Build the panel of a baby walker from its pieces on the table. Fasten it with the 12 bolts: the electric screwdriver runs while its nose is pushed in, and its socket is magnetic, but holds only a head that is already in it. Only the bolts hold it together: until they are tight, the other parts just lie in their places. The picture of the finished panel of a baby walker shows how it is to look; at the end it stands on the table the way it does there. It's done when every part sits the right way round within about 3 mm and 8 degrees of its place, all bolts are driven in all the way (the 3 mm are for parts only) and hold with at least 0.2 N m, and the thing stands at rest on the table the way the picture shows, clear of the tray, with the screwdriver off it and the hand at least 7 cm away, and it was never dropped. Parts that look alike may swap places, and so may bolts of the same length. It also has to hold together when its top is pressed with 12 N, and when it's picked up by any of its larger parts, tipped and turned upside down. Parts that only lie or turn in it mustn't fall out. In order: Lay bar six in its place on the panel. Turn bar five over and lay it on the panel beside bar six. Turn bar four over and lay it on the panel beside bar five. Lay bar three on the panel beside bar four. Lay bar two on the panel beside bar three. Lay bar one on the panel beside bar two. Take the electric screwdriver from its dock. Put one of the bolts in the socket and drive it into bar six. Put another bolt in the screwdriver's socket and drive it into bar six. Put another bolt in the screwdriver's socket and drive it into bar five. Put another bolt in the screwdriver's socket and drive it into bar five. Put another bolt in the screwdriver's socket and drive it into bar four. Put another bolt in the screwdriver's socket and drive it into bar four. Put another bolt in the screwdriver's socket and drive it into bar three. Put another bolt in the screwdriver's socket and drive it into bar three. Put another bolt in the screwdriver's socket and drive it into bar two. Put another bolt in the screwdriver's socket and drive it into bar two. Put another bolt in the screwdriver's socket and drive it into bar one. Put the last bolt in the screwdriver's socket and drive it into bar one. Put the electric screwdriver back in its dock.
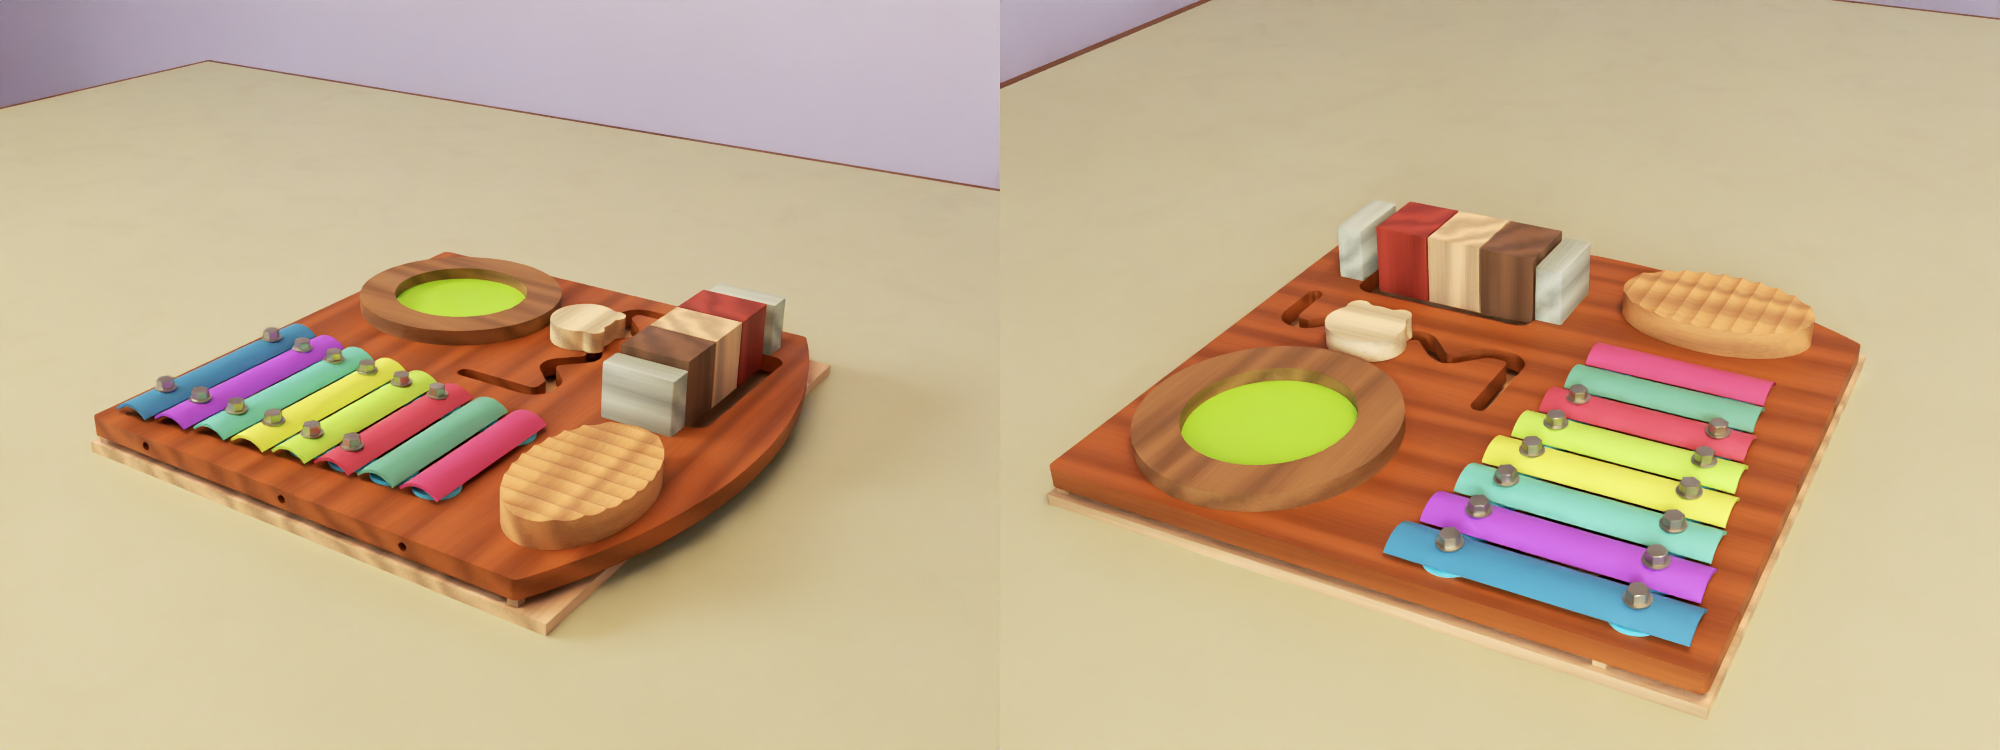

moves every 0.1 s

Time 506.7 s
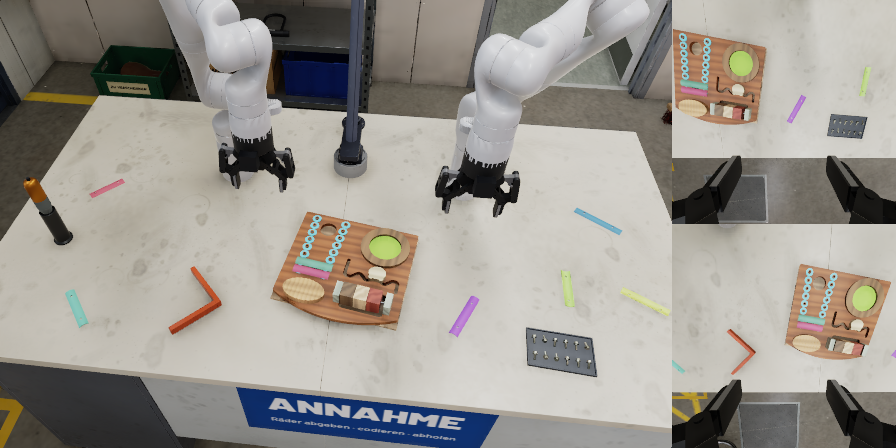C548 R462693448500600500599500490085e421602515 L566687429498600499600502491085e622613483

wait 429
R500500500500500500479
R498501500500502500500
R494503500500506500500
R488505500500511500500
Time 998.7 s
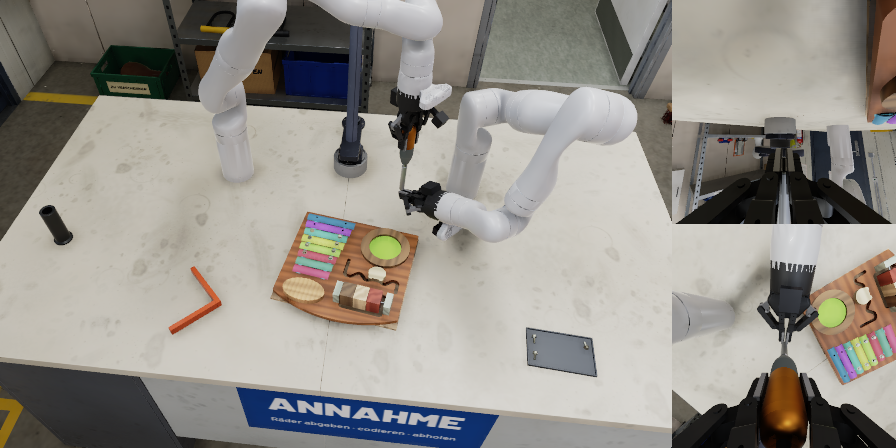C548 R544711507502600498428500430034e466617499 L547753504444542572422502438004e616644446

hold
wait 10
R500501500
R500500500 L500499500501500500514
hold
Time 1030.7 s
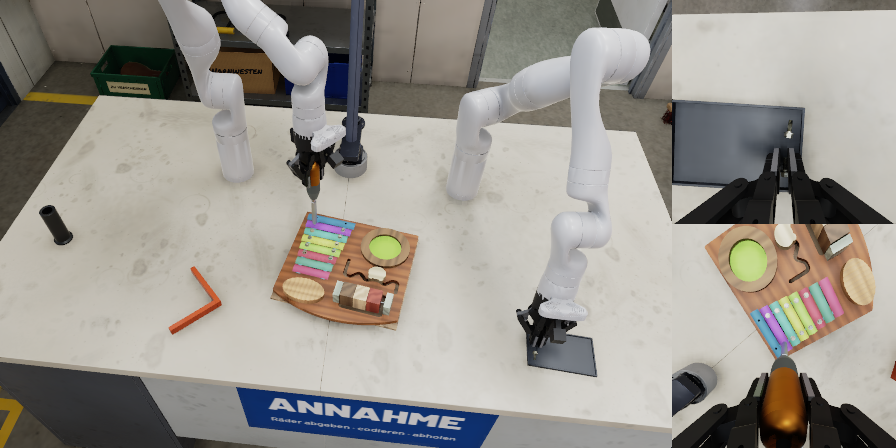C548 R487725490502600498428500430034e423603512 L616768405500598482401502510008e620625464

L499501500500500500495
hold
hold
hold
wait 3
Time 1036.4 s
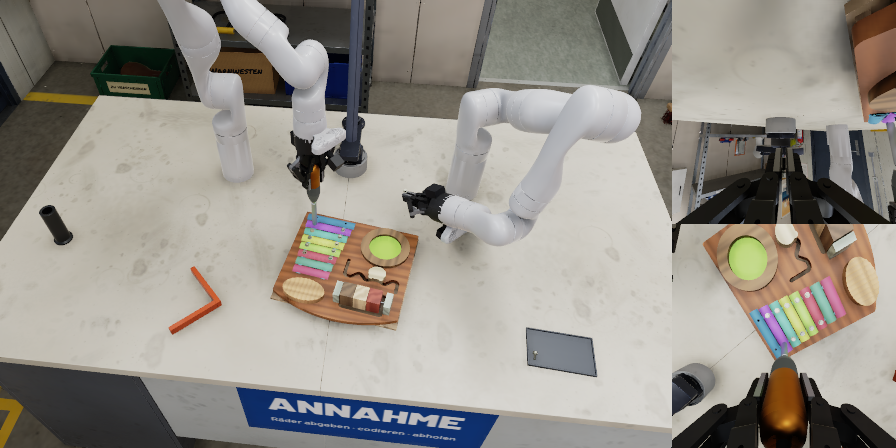C548 R487727490502600499429500430034e423604510 L549753502444542572421502438004e618644446

L492500511501499500500
R499504500 L497500504
hold
hold
hold
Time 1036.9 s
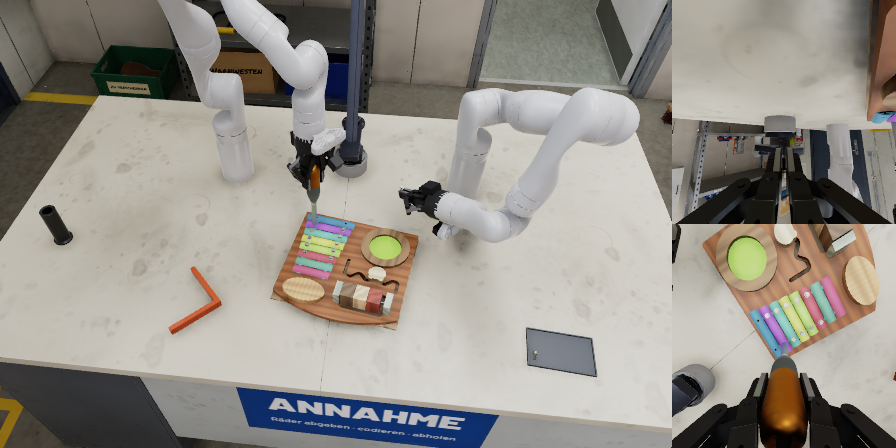C548 R487727490502600499428500430034e423604510 L547753504444541572422502438004e617645446

hold
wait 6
R500500500
R499495500
R499486500
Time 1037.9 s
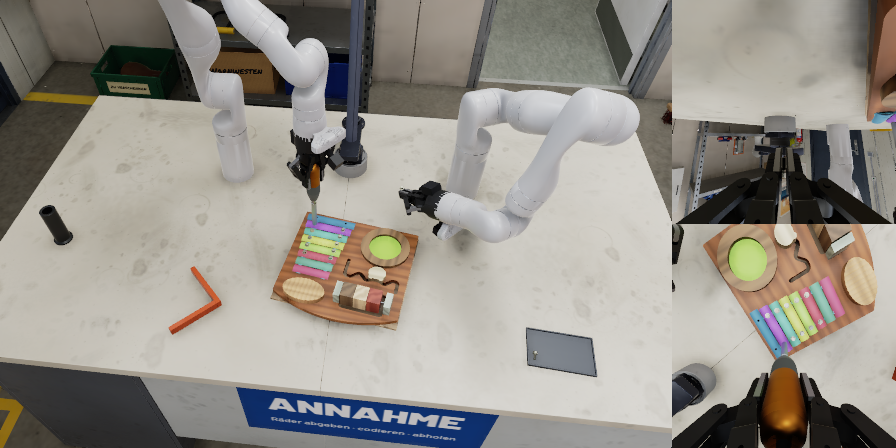C548 R487726490502600498428501430034e423603511 L547753504444541572422502438004e617644446

R499475500
R505464501e496495517
R512461503
R522464506
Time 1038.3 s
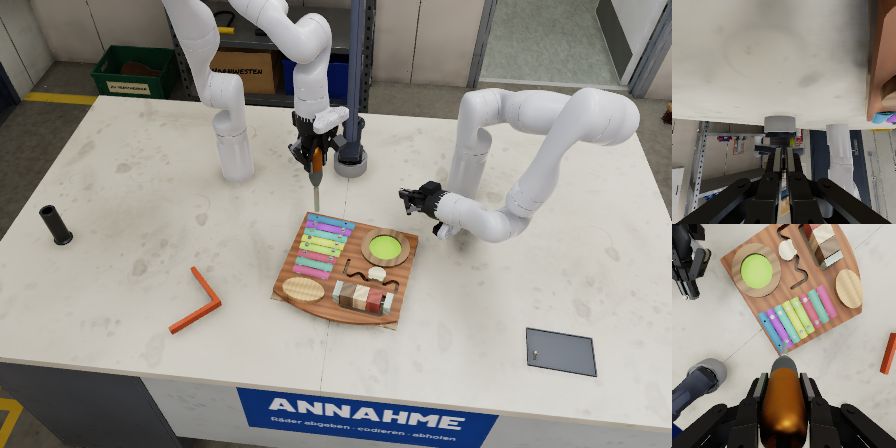C548 R490712490502600498428500431034e421601519 L547753504444541572422502438004e617645446

R535474511
R544485515
R549491516
R549493516
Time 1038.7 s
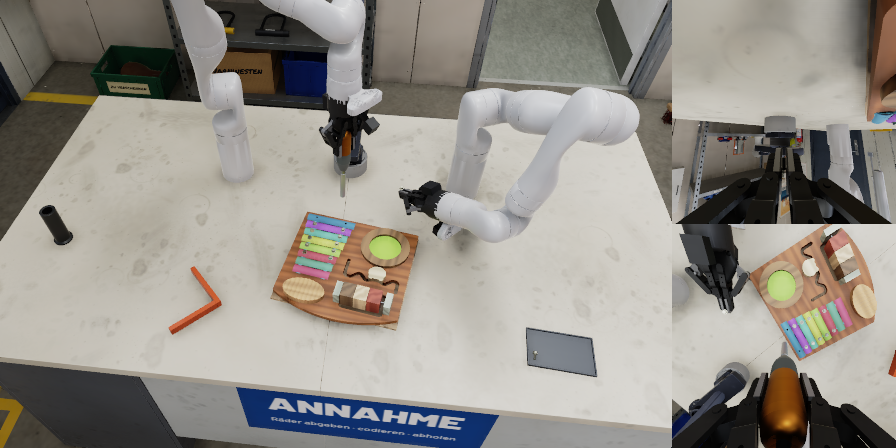C548 R508706497501600499428500431034e431603511 L547753504444541572422502438004e617644446

R549494516
R548495516e539513480
R548494515
R547495515
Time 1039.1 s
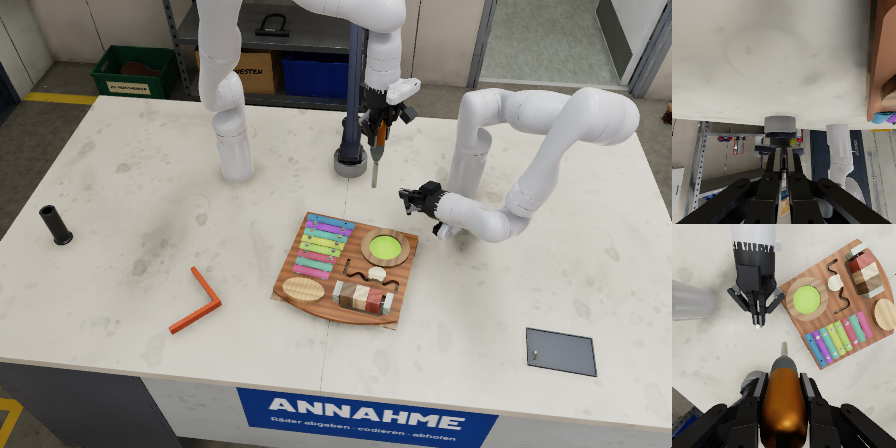C548 R528704503501600499428500431034e448609502 L547753504444541572422502438004e617644446

R545495515
R538496513
R527496509
R515497505
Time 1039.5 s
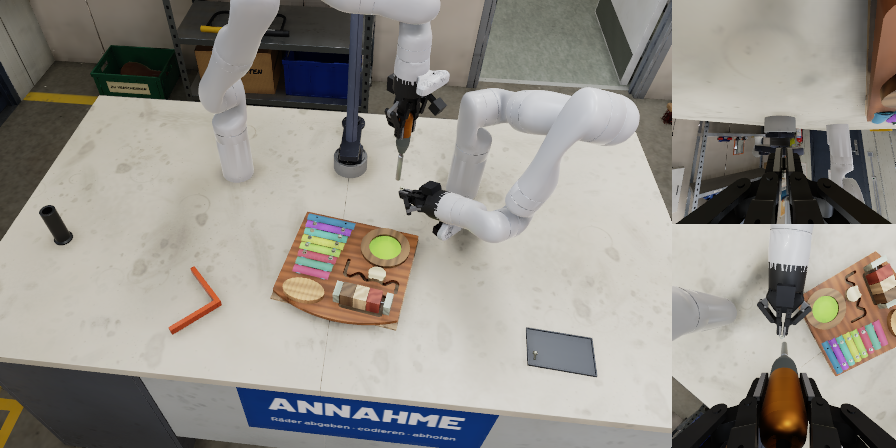C548 R542702508501600498428500431034e463614501 L547753504444541572422502438004e617644446

R506498502
hold
R500499500
hold
hold
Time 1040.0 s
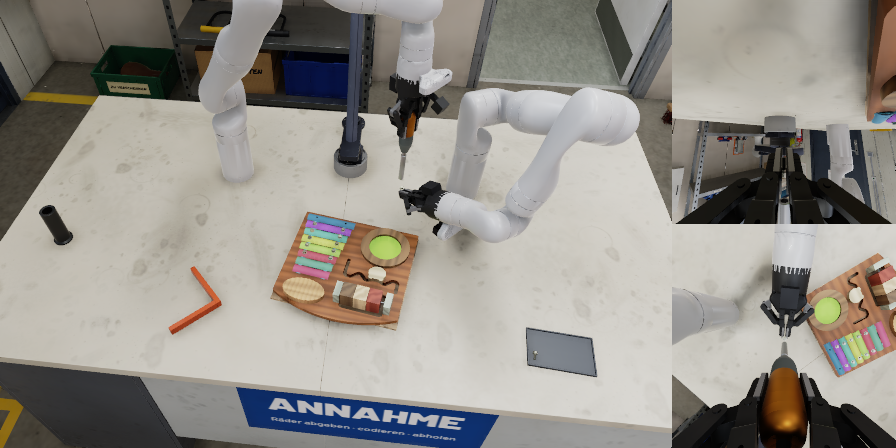C548 R543702509502600498428500430034e464615501 L547753504444541572422502438004e617644446

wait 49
R501501499
R502505498
R502510497
R502512497
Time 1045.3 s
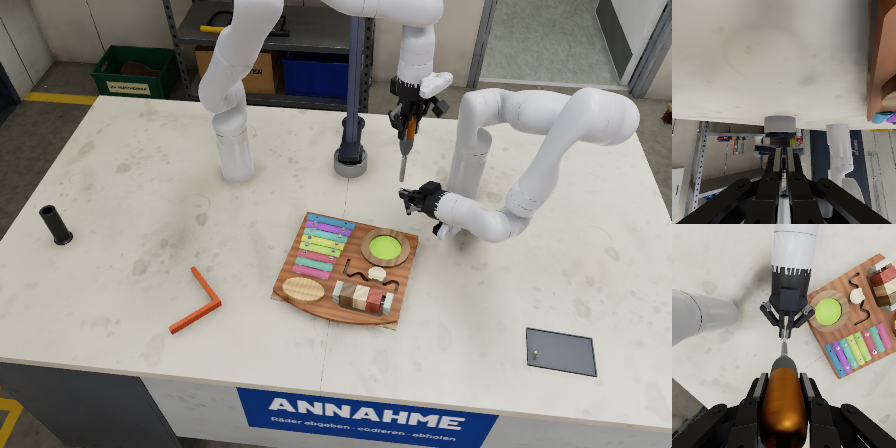C548 R544705508502600498428500431034e465615501 L547753504444541572422502438004e617644446

R501511498
R501508499
R500504499
R500502500
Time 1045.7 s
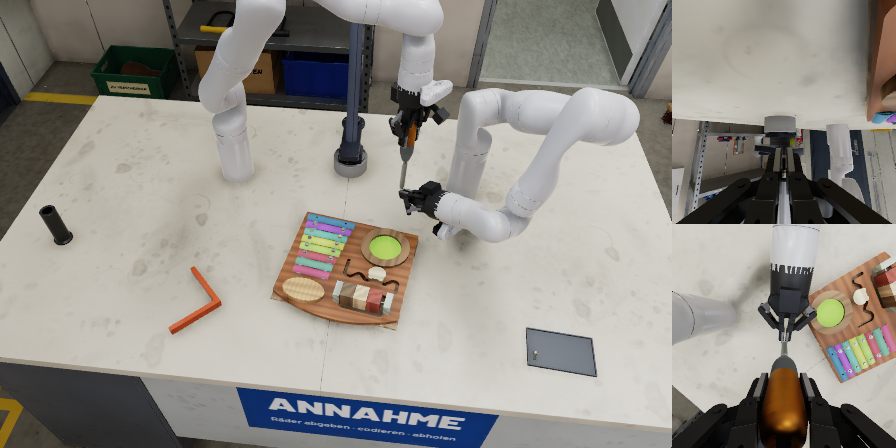C548 R544708507502600498428500430034e466616500 L547753504444541572422502438004e617644446

R500502500
R500503500e500503496
R500504500
R500504500
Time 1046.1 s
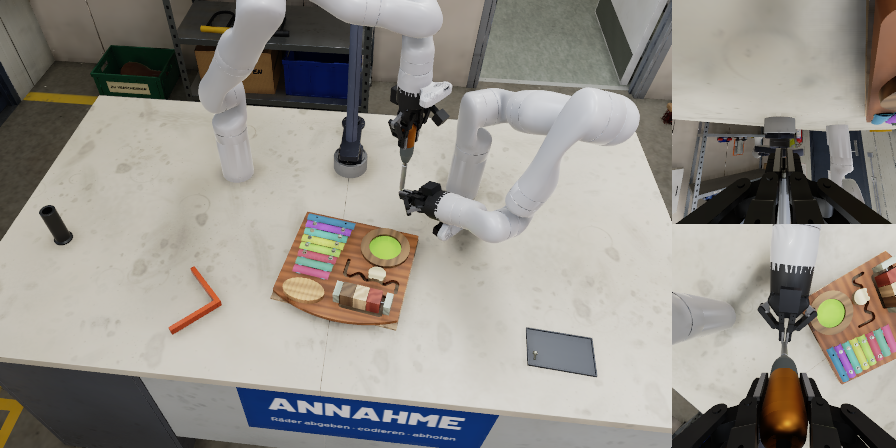C548 R544709507502600498428500431034e466617499 L547753504444542572422502438004e617644446

R500505500
R500506500
hold
hold
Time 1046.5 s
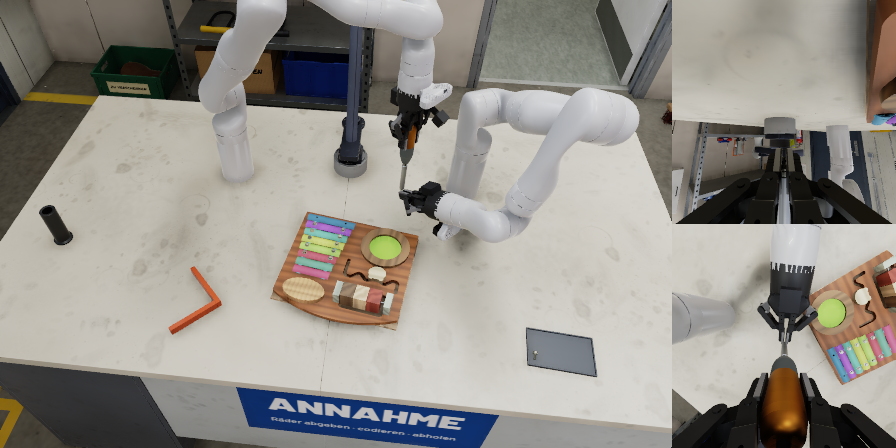C548 R544710507502600498428500430034e466617498 L547754504444542572422502438004e617645446

R499504500
hold
hold
hold
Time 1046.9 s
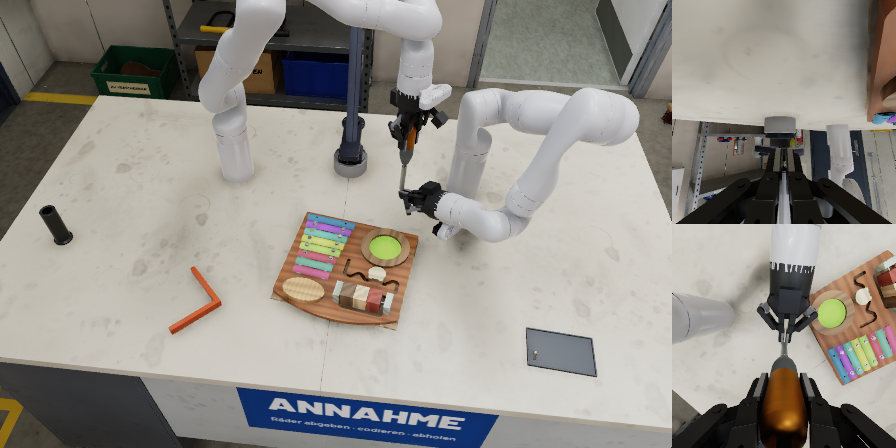C548 R544711507502600498428500431034e466617498 L547753504444542572422502438004e617645446

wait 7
R500501500
R500500500
L500499500500500500514
hold
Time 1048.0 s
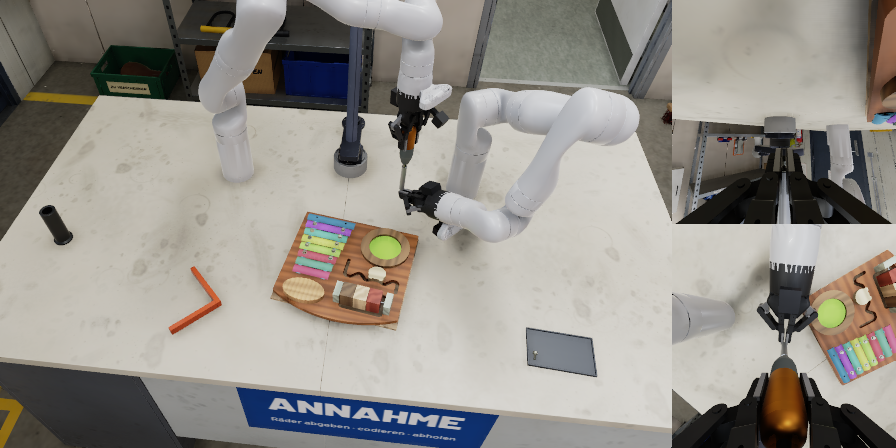C548 R544711507502600498428500431034e466617498 L547753504444542572422502438004e617644446

hold
R500500500
hold
hold
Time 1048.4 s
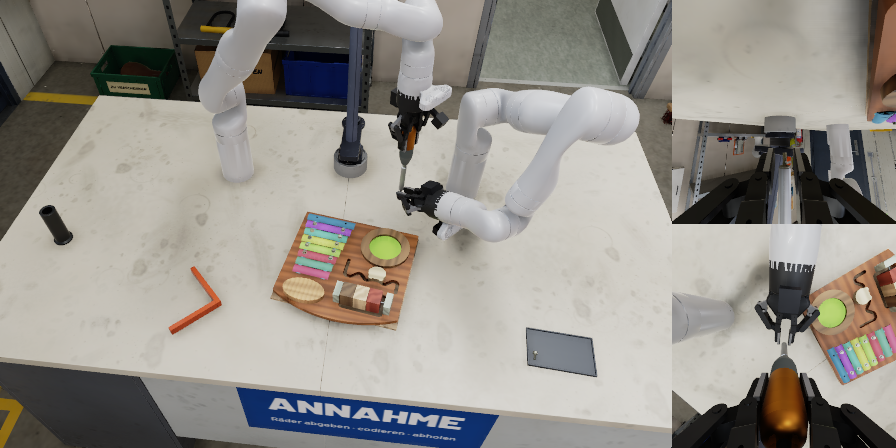C548 R544711507502600498428500431034e466617498 L547753504444542572422502438020e617644446

R499495500 L502499497
R498490500 L505497493e507497504
R489489498 L510494486499500500497
R473495496 L516492478497502500500
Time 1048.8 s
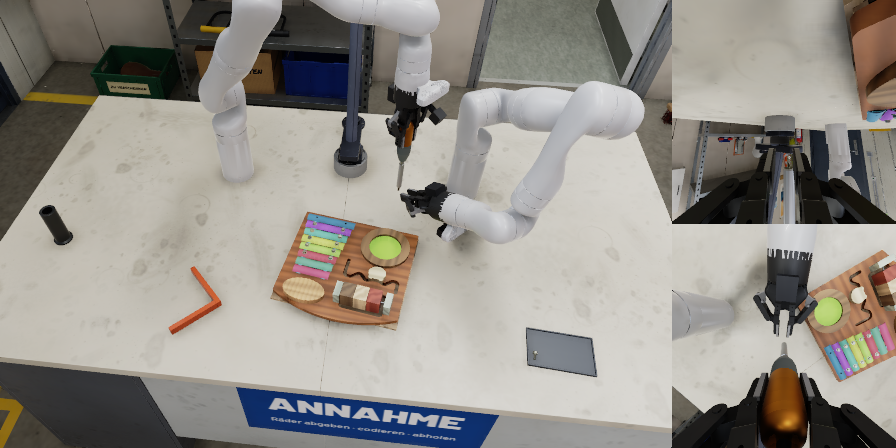C548 R542708507502600498428500430034e464616499 L549752501444542572422502438019e619643448

R459501493 L522493469493504498500
R453503491 L525499463489506497500
R451503491e456484510 L525503460486508497500
R450504491 L526505460484509496500
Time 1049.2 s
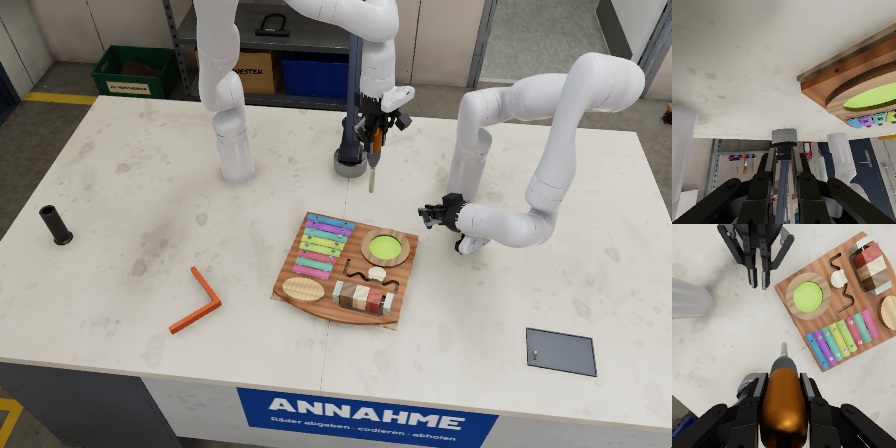C548 R521710503503600498428501430034e446608503 L561750484452556567416495445017e618633455

R450504492 L526505460484510495500
R451504492 L526504459484510495500
R451504491e464489525 L526504459484509496500
R452503491 L527504459484509496500
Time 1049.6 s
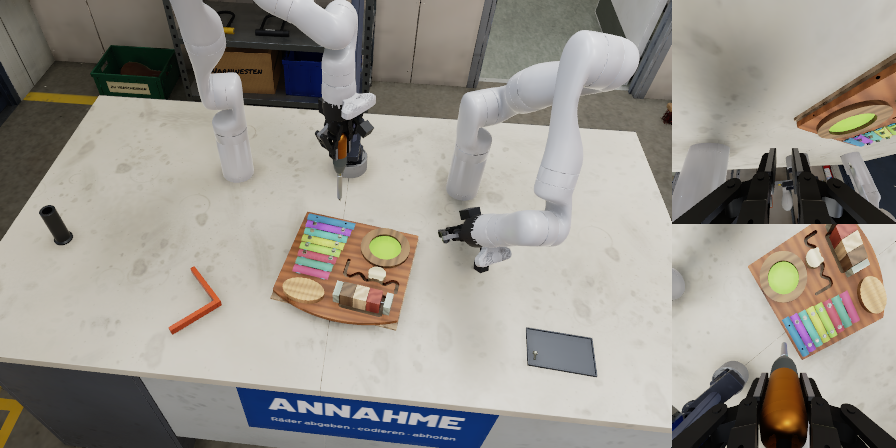C548 R500712499502600498428500430034e429603513 L572752467465574558410489458017e614626461

R456507492 L526505460484509496500
R464515494 L526504459484509496500
R476519495 L526504460484509495500
R489517498 L526503460484508495500
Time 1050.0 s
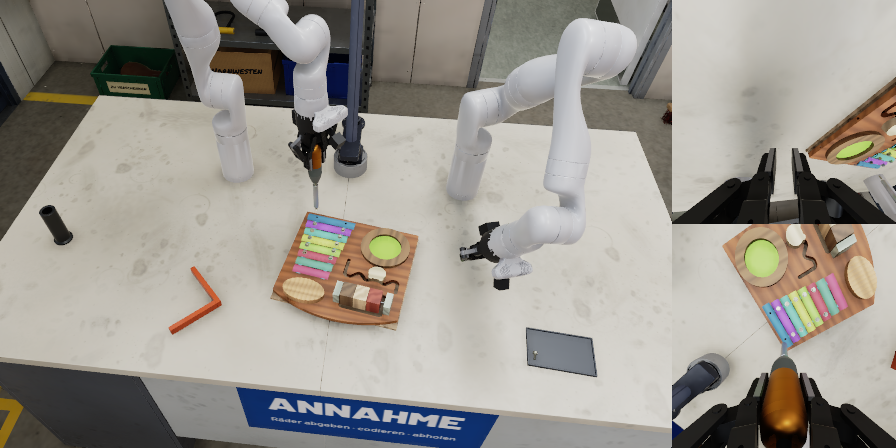C548 R487718497502600498428501431034e421600521 L583753450476587543404487473017e613623465

R498511499 L525504460484508496500
R500505500 L526505459484509496500
L525504459484509495500
L525503458484509495500
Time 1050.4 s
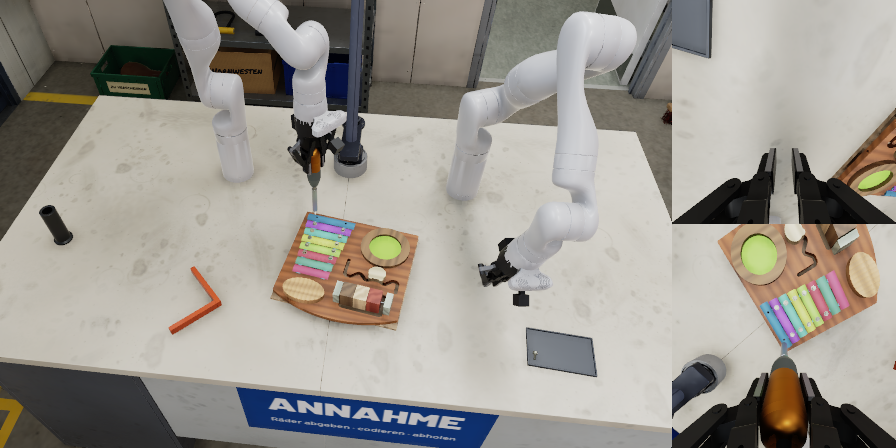C548 R487721497502600498428500430034e422601519 L594755433486596525401489489017e613621467

L525503459484509496500
L525503459483508496500
L524503459483508496500
L525503459484509495500
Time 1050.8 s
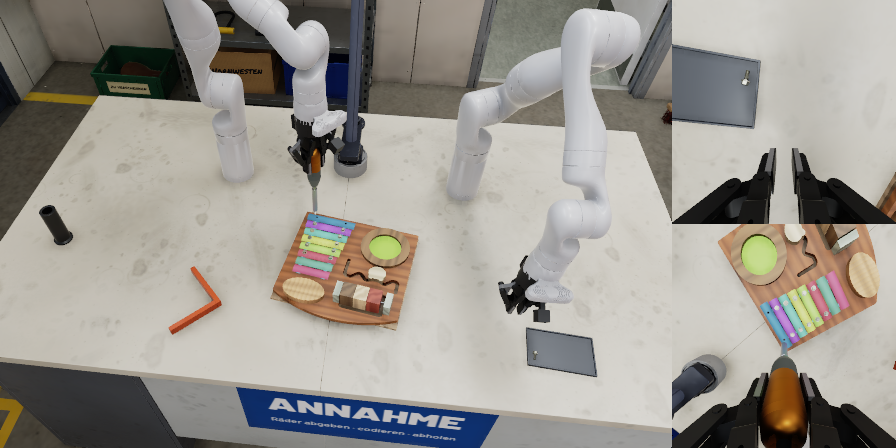C548 R487721497502600498428500430034e422601519 L603756418493600506400493501017e615620469

L525503461484508495500
L523503463485507496500
L519503471488506497500
L512502480492504498500
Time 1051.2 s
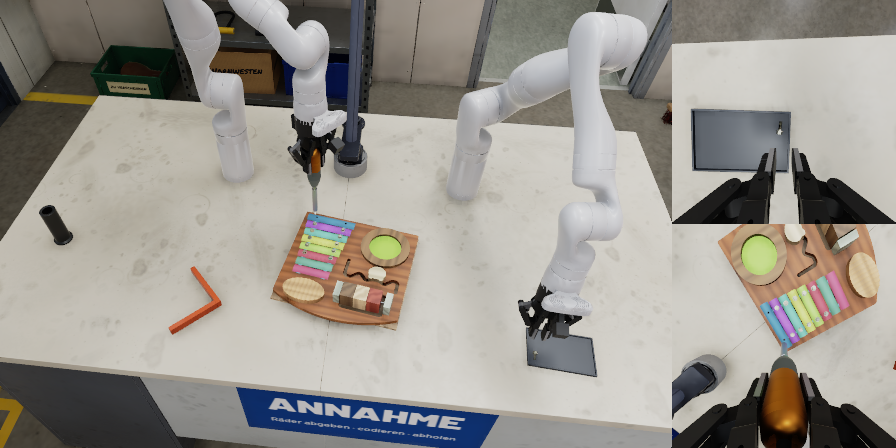C548 R487721497502600498428500430034e422601519 L614757402499599485401501514017e618621469

L506500489495502499500
L502500496
hold
hold
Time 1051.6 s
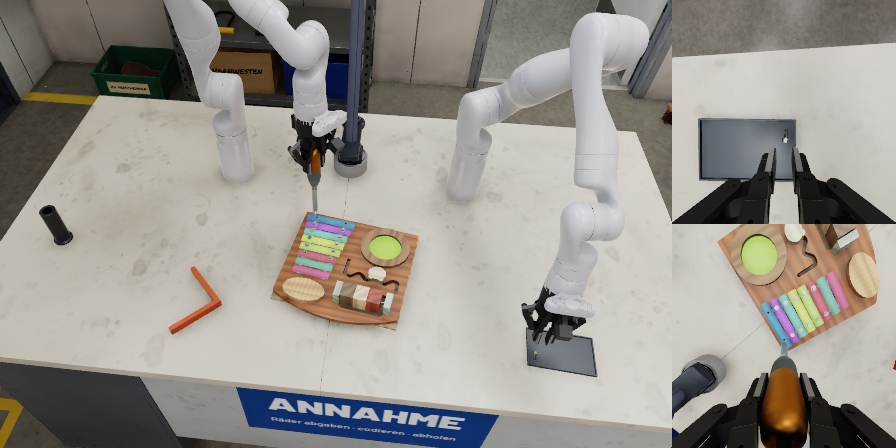C548 R487721497502600498428500430034e422601519 L615757400499598482401502515017e619621469

hold
hold
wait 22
R501500499 L500503498
R503502497 L499507495
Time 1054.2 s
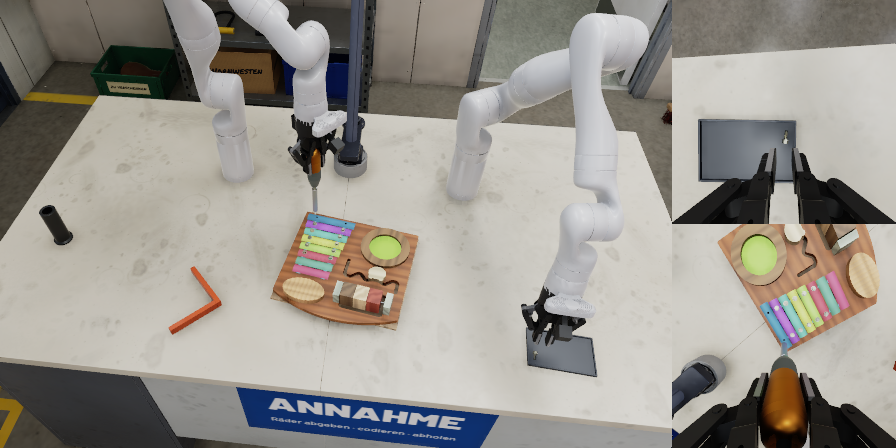C548 R487721496502600498428500430034e422601519 L615757400499598482401502515017e619622468

R503503496 L498514490
R502503497 L498518487
R501502499 L498518488
R501502500 L499513492
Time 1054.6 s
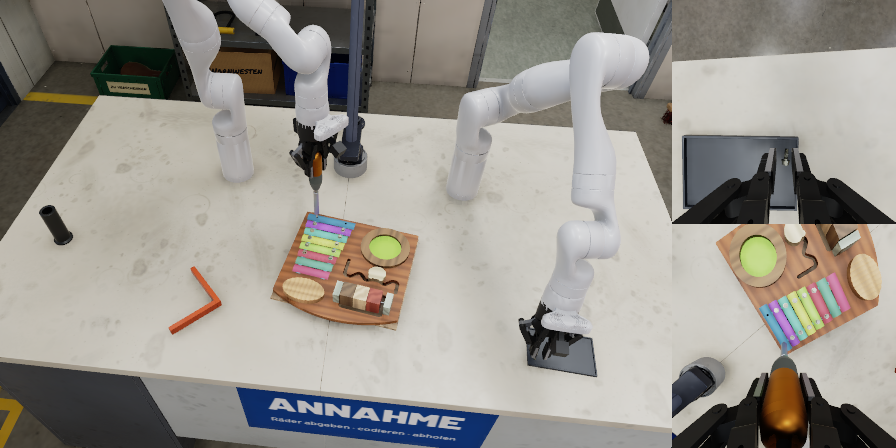C548 R488723495502600498428500430034e423602516 L614764395499598482401501515017e619627462

L499510497
R500500500 L501509500499500500492
R500501500 L499506500
R500502500
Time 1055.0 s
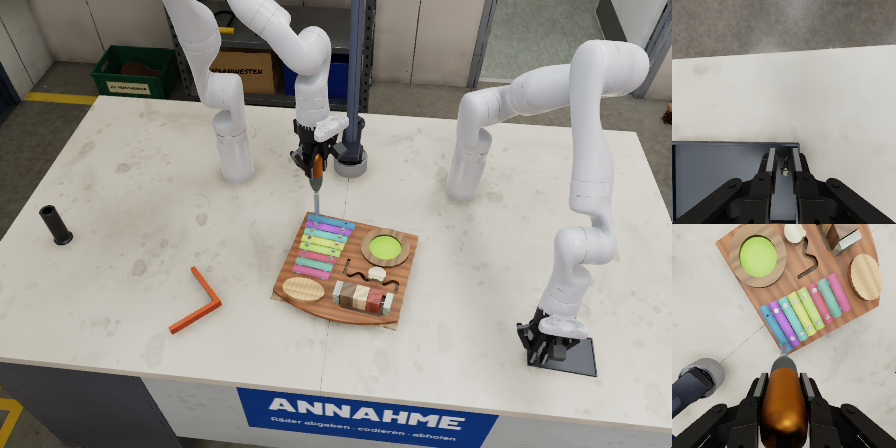C548 R488723495502600498428500431034e423602515 L614767394499598482401502515015e619629460

R499503500
R499503500
R500503500 L500501500
R501502500 L500502500
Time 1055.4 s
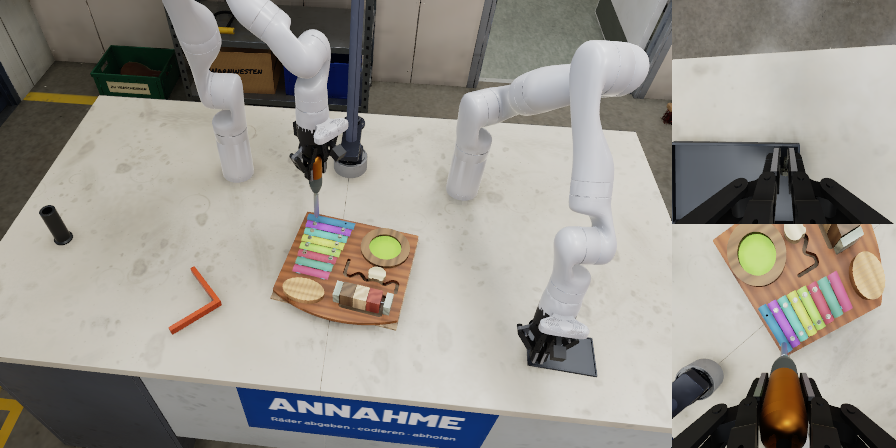C548 R488725495502600498428500430034e423602514 L614767394499598481401502515008e619629460

L500503500
R500501500 L500503501
L499503501
L499502501
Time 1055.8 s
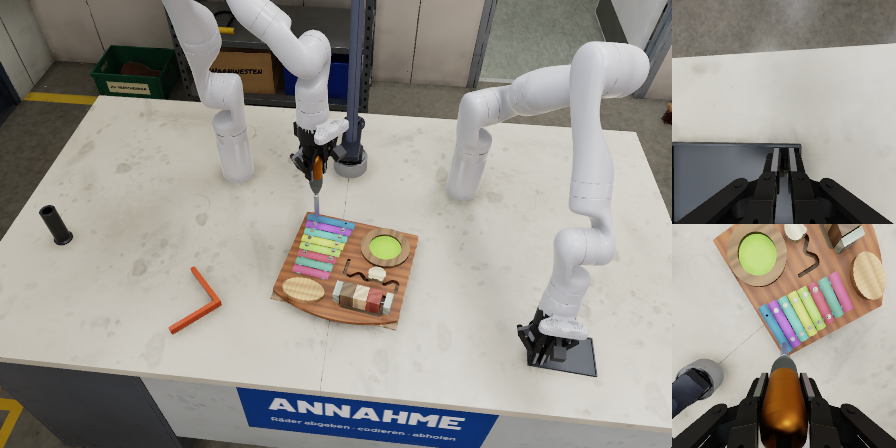C548 R488725495502600499428500430034e424602514 L614768394499598481401502515008e619629459

L499501501501501500492
hold
L499501501500500500500
hold
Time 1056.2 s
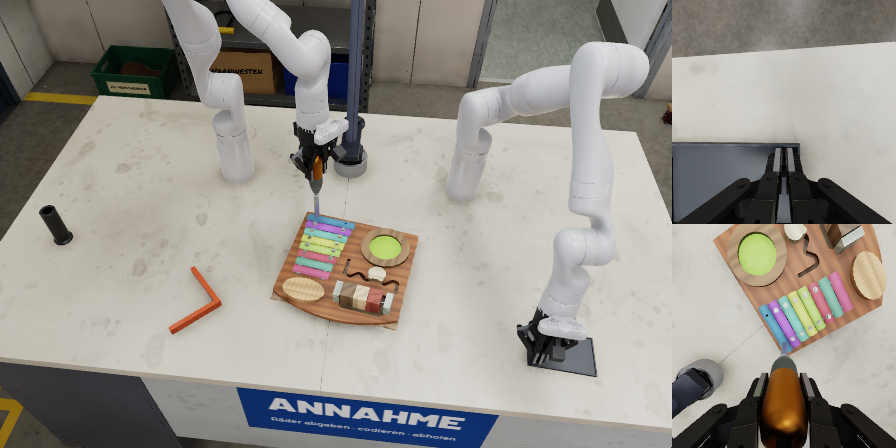C548 R488725495502600499428500430034e424602514 L614768395499598482401502515004e619629459

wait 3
L500498500
L500493500
L500483499
L501475498
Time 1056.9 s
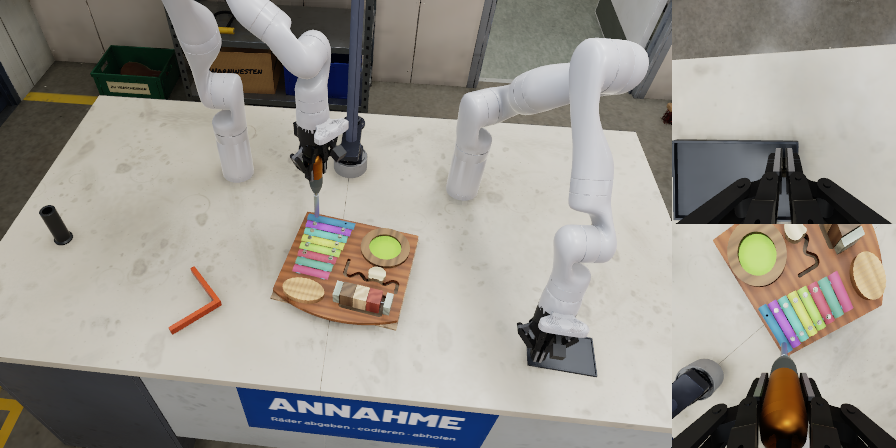C548 R488725495502600499428500430034e424602514 L613765395499598482401502515004e619628461

L501475499
L500480500e503492511
L500488500
hold
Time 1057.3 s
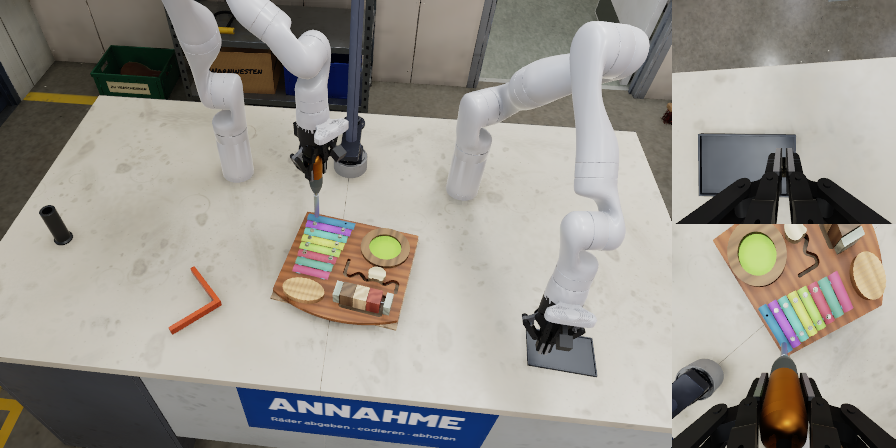C548 R488725495502600499428500430034e424602514 L614757394499598481401502515004e619624466

hold
hold
L500500500
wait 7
R500502500 L499500502501500500500
R500504500 L497500506502499501500
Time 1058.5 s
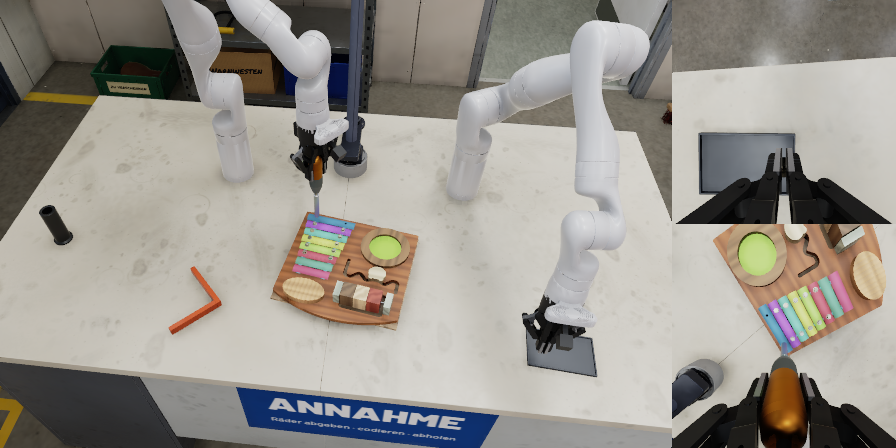C548 R488725495502600499428500430034e424602514 L613757395499598482401501515004e619624466

R500505500 L492499513505497501500
R499504500 L487499524509495502500
R499504500 L481499533512494503500
L478499539514493504500
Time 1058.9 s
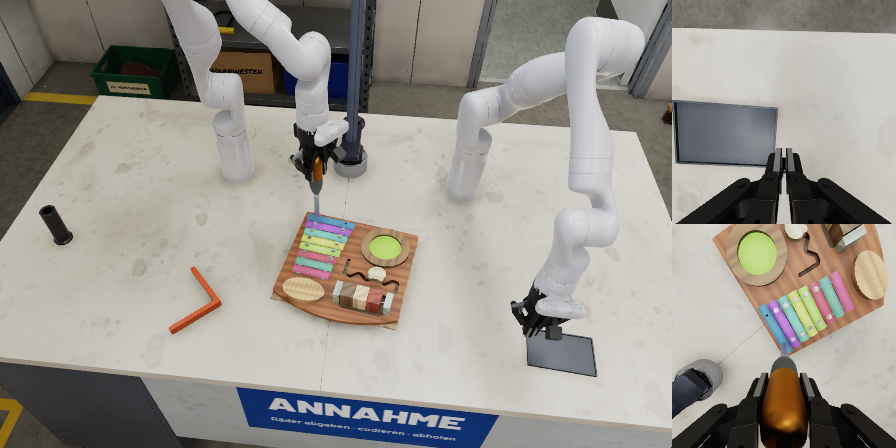C548 R488726495502600499428500430034e424603513 L607756406496600495400496507004e617622466

L475499542515492504500
L474499543516492504500
L474499543516492504500
L474498543516492504500
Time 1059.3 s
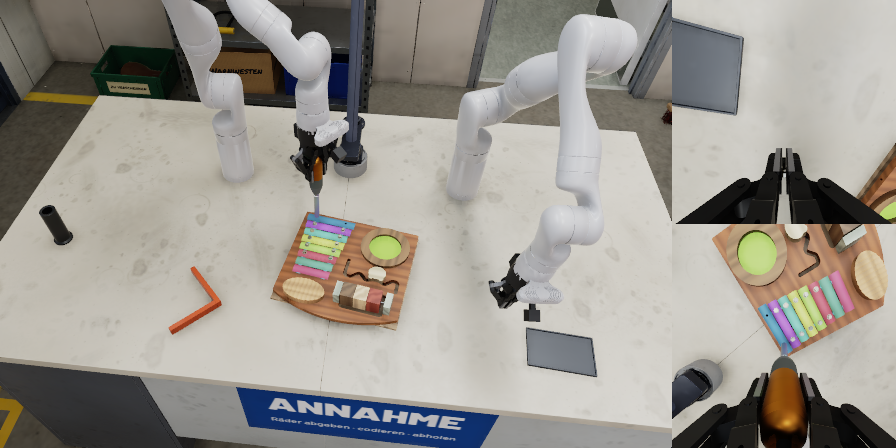C548 R488726495502600499428500430034e424603513 L596756424490598516401491493004e613621466

R499504500 L473499543516492504500
L474499543516491505500
L475499544517491505500
L475498543516492505500
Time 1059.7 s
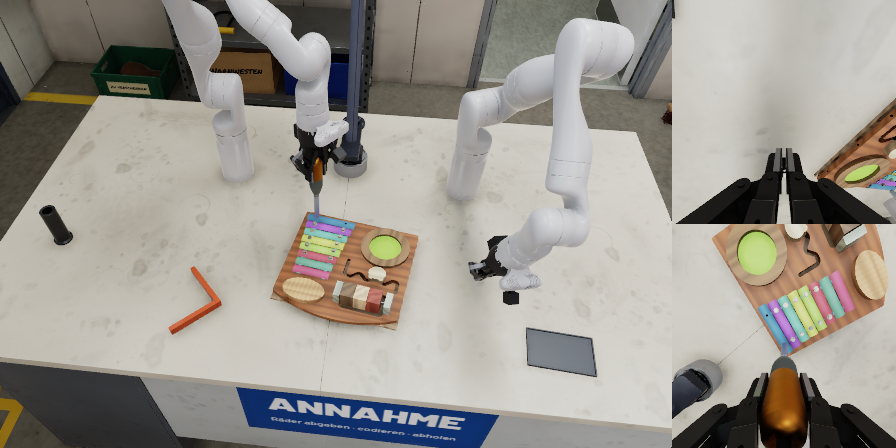C548 R488727495502600499428500430034e424603513 L586755442480591536403488478004e612622465

L475498543516492504500
R500504500 L475498542516492504500
L475498542516492504500
L475498542516491505500
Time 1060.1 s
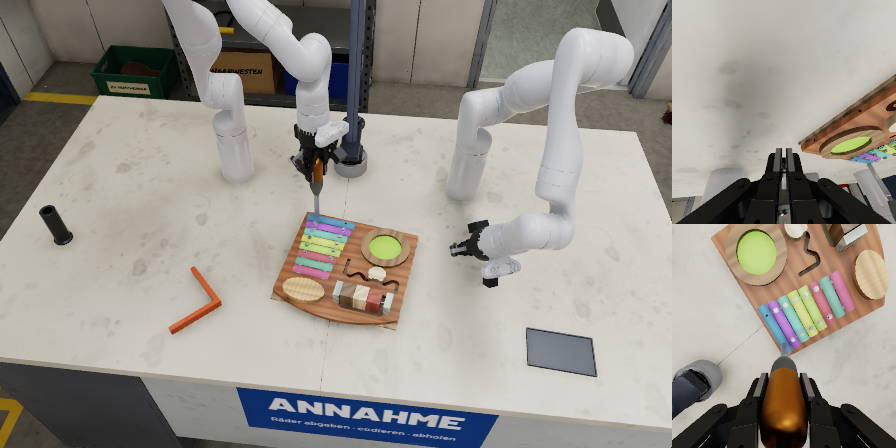C548 R488727495501600499428500430034e424603512 L575755460470579553407489464004e612625461

L475498543516491505500
R499503500 L475498542515491504500e510513489
L475498542515492504500
R499503500 L475497542515491504500
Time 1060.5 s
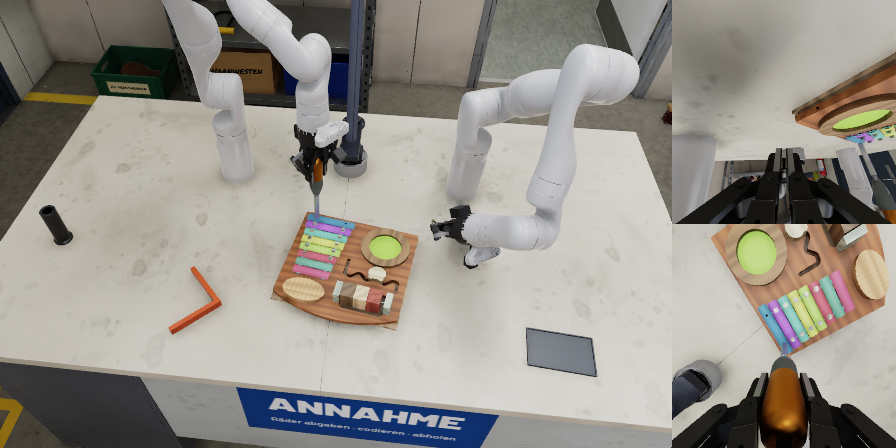C548 R488727495502600499428500430034e424603512 L564754478458564565413493451004e615630457

L475497542516491505500
R499504500 L475497542516491505500
L475498540514492504500
R500503500 L476498538511493503500
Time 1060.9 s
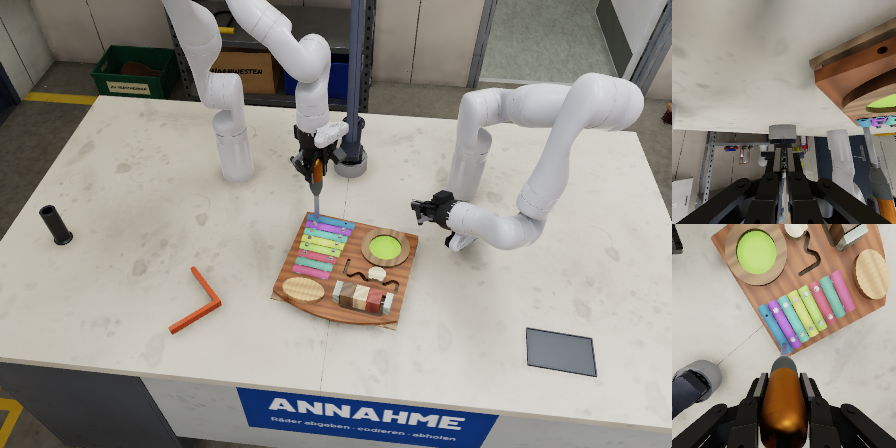C548 R488727495502600499428500430034e424603512 L554753494448548571419499441004e618640450

R500503500 L479498532508495502500
L485499522
L491500512
L496501505
